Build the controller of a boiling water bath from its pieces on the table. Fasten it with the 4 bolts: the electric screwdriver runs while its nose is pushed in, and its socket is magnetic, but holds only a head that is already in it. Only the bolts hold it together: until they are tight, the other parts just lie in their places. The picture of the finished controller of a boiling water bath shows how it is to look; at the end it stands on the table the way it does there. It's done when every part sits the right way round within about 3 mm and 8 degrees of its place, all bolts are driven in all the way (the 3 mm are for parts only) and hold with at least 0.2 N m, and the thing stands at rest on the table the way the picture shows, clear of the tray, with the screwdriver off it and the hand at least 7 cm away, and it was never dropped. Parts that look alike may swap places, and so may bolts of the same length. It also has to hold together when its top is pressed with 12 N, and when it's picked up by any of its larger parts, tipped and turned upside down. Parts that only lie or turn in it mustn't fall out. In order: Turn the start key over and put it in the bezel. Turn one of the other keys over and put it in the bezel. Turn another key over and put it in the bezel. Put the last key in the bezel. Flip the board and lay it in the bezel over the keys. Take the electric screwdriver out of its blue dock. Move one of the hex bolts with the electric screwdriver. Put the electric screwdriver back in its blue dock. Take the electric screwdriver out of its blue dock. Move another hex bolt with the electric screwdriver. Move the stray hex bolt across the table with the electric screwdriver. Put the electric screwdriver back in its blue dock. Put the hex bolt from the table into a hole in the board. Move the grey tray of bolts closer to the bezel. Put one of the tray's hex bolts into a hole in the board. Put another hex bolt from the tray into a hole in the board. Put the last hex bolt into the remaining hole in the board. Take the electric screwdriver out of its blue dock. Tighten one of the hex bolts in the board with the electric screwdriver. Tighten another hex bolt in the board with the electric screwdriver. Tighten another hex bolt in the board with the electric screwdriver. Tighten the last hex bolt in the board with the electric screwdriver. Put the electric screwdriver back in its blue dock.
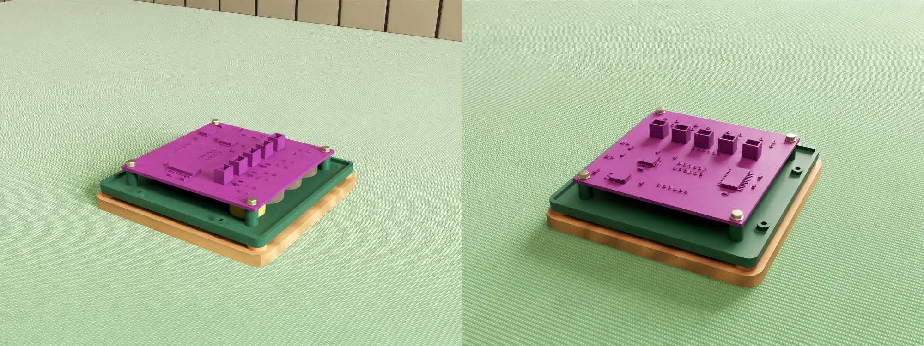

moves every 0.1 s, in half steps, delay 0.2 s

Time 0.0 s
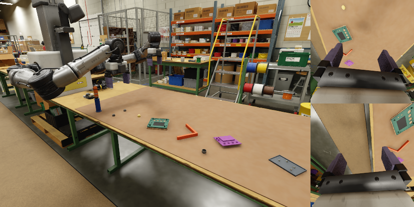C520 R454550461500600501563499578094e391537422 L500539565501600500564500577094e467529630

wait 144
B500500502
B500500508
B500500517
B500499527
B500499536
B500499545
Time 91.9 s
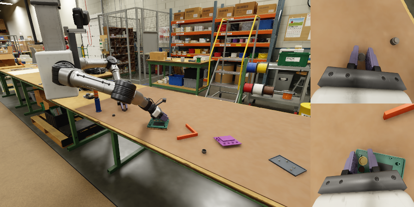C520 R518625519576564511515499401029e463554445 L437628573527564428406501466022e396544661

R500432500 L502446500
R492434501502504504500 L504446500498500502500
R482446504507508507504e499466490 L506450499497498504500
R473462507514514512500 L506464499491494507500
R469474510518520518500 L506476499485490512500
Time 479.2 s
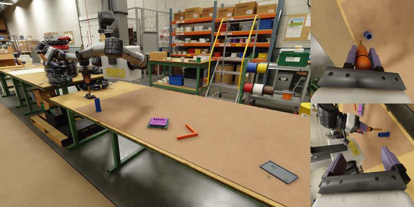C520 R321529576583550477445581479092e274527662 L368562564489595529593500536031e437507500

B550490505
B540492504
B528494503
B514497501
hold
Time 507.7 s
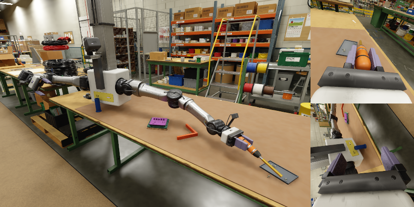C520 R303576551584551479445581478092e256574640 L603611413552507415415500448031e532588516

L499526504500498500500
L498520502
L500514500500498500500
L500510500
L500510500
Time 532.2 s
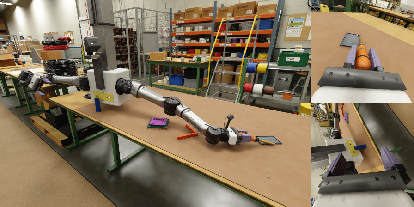C520 R303576551584550478445581478092e256574640 L621619447600505499499500400031e526599511

hold
hold
hold
hold
hold
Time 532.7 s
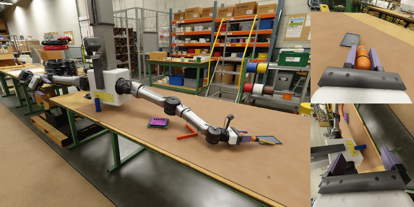C520 R303576551584550478445581478092e256574640 L621619447600506499499499400031e526598511

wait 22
L498502516502488502500
L495502525502482502500
L496502533502480504500
L501500542504480503500
L506502548504480501500
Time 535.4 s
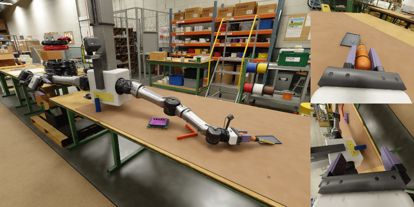C520 R303576550584550478445581478092e256574640 L621619447600506502502499400031e526599511

L504502552504476501500
L502502546504476503500
L501500538504480503500
L499502528502484502500
hold
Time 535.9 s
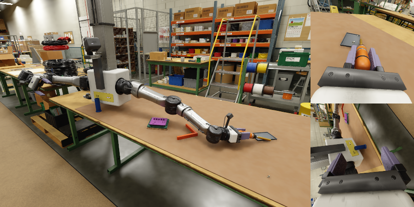C520 R303576551584550478446581478092e256574640 L622619454599506511511499401031e528597513

hold
hold
hold
hold
hold
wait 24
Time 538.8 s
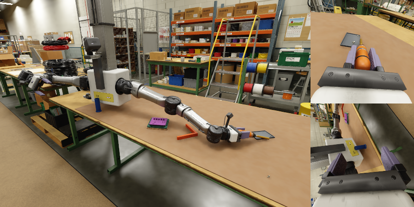C520 R303576551584550478446581478092e256574640 L623619456599506514514499401031e527598512

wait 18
L494500517502490504500
L489498522503484506500
L489498528503480506500
L497500537502480504500
L500502546504478503500
L498502553504474503500
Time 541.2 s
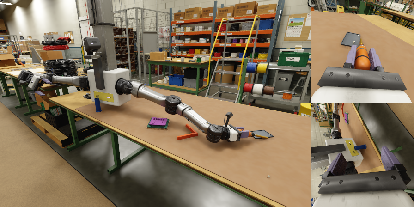C520 R303576550584550478445581478092e256574640 L622618458598508519519498402032e528597513

L496502553504474503500
L495502541504480503500
L499502520500488502500
hold
hold
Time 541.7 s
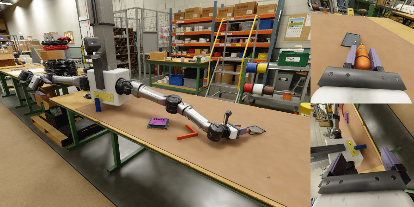C520 R303576551584550479446581478092e256574640 L623618466595507531531499405032e528597513

hold
hold
hold
hold
hold
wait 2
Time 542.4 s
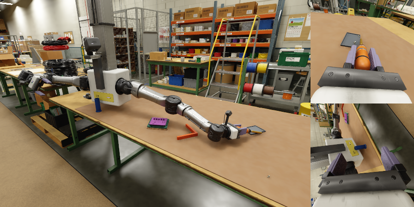C520 R303576551584550479446581478092e256574640 L623618465595508531531499405032e528597513

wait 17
L495502511
L490502515502490504500
L486502520502484504500
L488502530502480504500
L489502540502478504500
L490502548502476504500
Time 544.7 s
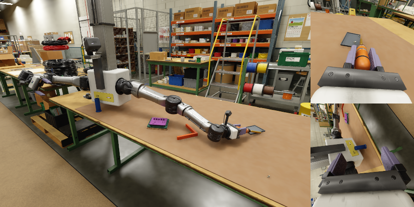C520 R303576550584550478446581478092e256574640 L622618466594508534534499406032e528597513

L490502552502474504500
L490502548502476504500
L488502536502482504500
hold
L497500506500494502500
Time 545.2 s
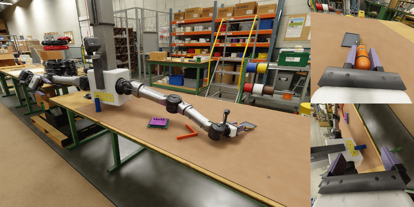C520 R303576551584550479446581478092e256574640 L621618475588508546547500412031e530596515

hold
hold
hold
hold
hold
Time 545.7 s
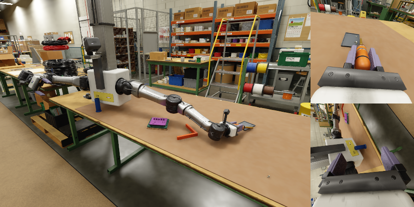C520 R303576551584550479446581478092e256574640 L621618475588508547547500412031e529596515

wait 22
L492502503
L486502502500494502500
L480502499500492502500
L473500497500488504500
L469502498500488504500
L468502498500488504500
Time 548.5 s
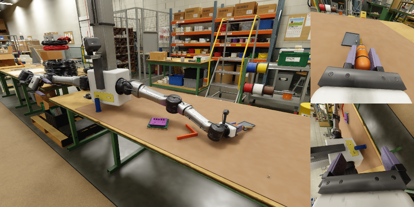C520 R303576551584550479446581478092e256574640 L619618474587508548549499413031e528597513

L474502503500488502500
L483504510500488502500
L494502519
L505502528
L512502533
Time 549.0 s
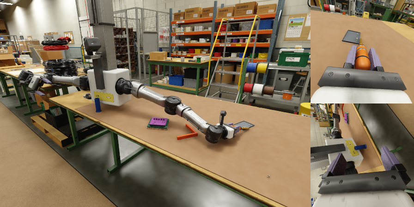C520 R303576551584550478446581478092e256574640 L615619472585507552552498415031e528598512

L514502533502494504500
L510502533502492504500
L504502536500488504500
L497502539500482504500
L489502544502476504500
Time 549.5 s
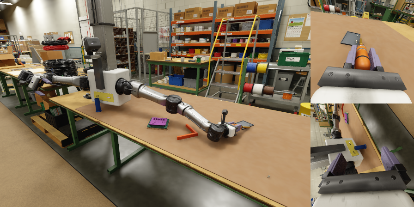C520 R303576551584550478446581478092e256574640 L619618477585508552552498415031e530596515

L483504544502476504500
L481504541502478504500
L487502524502486504500
hold
hold
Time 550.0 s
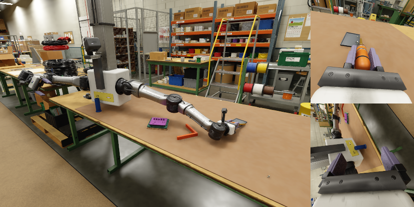C520 R303576551584550479446581478092e256574640 L618619484579507561562500421031e530596516

hold
L493502507500496502500
hold
hold
hold
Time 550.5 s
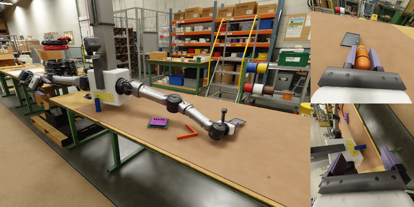C520 R303576551584550479446581478092e256574640 L618619483578507562562500421031e530596516

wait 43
L493502507
L487500508499490504500
L481498510499486504500
L476500517499482504500
L473500528500478504500
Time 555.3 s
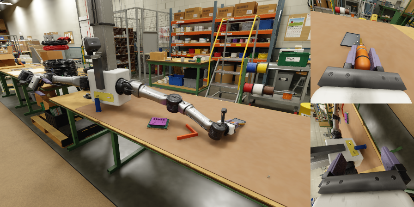C520 R303576551584550478446581478092e256574640 L617618483577508563563499422031e530596515

L472502536501476506500
L472502538501478506500
L479502527
L488502516500494502500
L489502509
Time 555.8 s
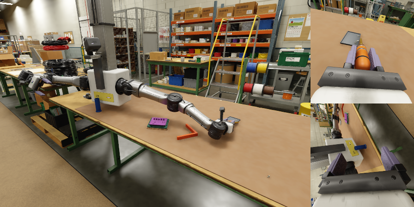C520 R303576551584550479446581478092e256574640 L613618488570509571571499430031e532591518

L489504509
hold
hold
hold
hold
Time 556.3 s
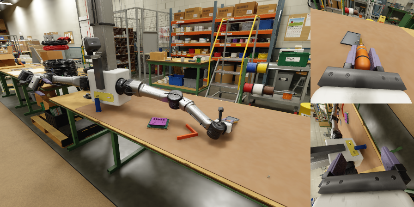C520 R303576551584550479446581478092e256574640 L612618488570509571571499430031e532590518

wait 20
L488502514499490504500
L482502516499486504500
L477502509501490506500e497472490
L473504513
L475502527500490504500
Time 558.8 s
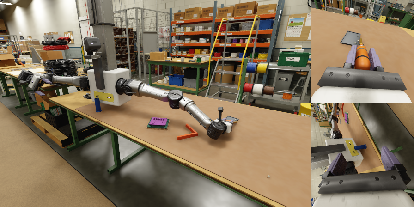C520 R303576551584550479446581478092e256574640 L611618488569509572572499431031e532588517

L474502535
L472502538
L472504536
L476504533
L479504527
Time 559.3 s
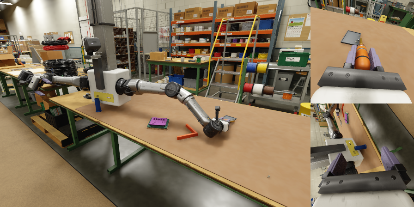C520 R303576551584550478446581478092e256574640 L608618492570510571572498430031e529570513

L484504520
hold
L491504511
hold
hold
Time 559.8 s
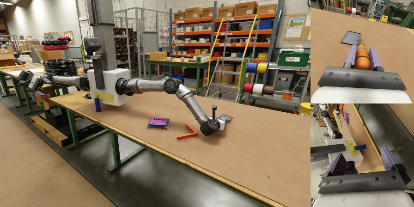C520 R303576551584550479446581478092e256574640 L605618496569510572572499431031e529567513

hold
L493502509500492504500
hold
hold
L495504507
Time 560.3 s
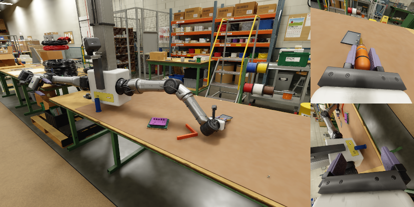C520 R303576551584550479446581478092e256574640 L605618496568510572573499431031e529566513

hold
hold
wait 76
L497504504
L500504502
L503504496
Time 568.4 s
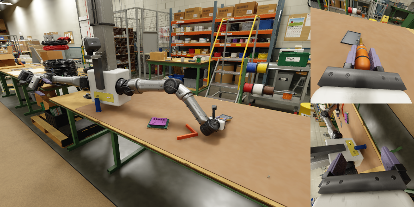C520 R303576551584550479446581478092e256574640 L605618496568510573573499432031e529567513

L509504491
L513498488
L513488488
L511476489
L507464491
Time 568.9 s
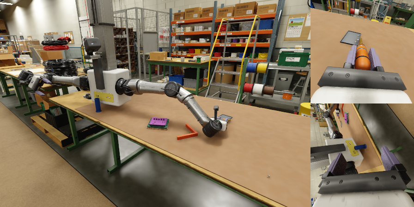C520 R303576551584551479445581478092e256574640 L607617494565511575575501434031e530573513

L505464493
L503470496
L502480500
hold
hold
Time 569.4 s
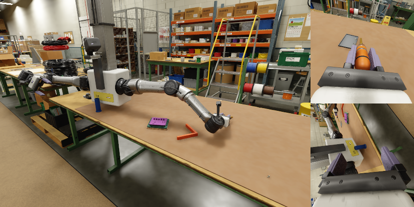C520 R303576551584551479445581478092e256574640 L608610493566511575575501434031e529569513

hold
hold
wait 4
Le507506507
Le512510515
Le512510515
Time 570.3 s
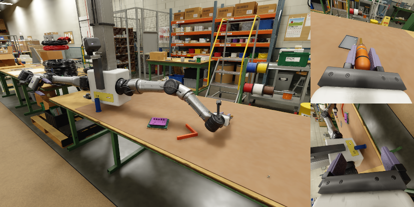C520 R303576551584551479445581478092e256574640 L608609493566511575575501434031e529569513

Le510510513
Le510510513
hold
Le507508511
L500500500
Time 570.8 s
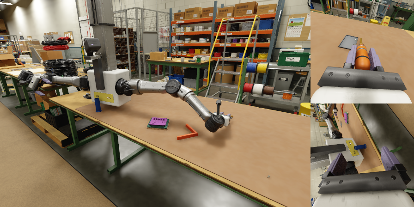C520 R303576551584550479445581478092e256574640 L608609492566511575575501434031e532571517

Le507512511
Re500494502 L502496500502500498500
Le507512509
hold
Le505512507
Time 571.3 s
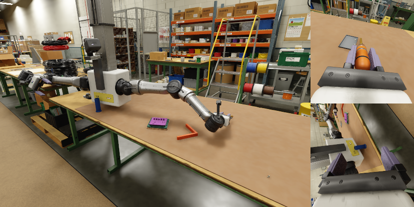C520 R303576551584550479445581478092e256573640 L608609492566510575575500434031e534573519

hold
L500498500e505508507
hold
Le503508506
Re500500500
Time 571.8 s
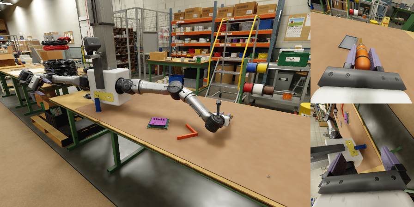C520 R303576551584551479445581478092e256574640 L608610492566510575575500434031e535576521

Le505510505
Re500494502
Le505512505
Re500496502
Le503512506
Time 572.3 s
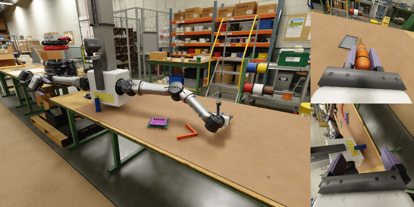C520 R303576551584550479446581478092e256574639 L608609492566510575575500434031e535577522

Re500494502
Le505514507
Re500492502
Le502512504
Re500492502
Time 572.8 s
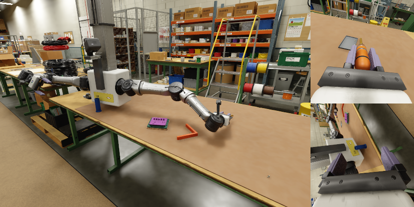C520 R303577551584551479445581478092e256575639 L608610492566511575575500434031e536579523

Le502508502
Re500492502
Le500506502
Re500494502
Le500506502
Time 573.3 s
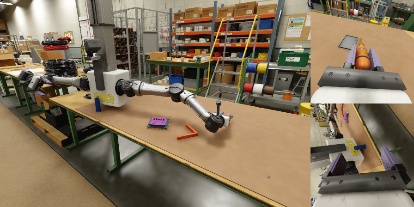C520 R303576551584550479445581478092e256575639 L608609492566510575575500434031e536579524

Re500494502
hold
hold
hold
hold
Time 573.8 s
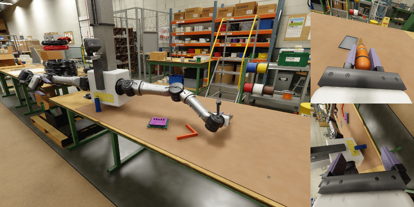C520 R303576551584551479445581478092e256574640 L608609492566510575575500434031e536579523

hold
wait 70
L502500488500504500500
L506500467502514500500
L509500440502522500500
L510500418502530498500
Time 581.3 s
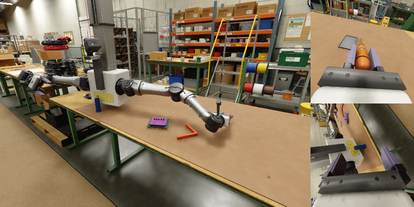C520 R303576551584551479445581478092e256574640 L609609489569510572572501430031e535580522

L508500406500536498500
L506502401500538500500
L502502399502538500500
L495502398502538498500
L489502399500538498500
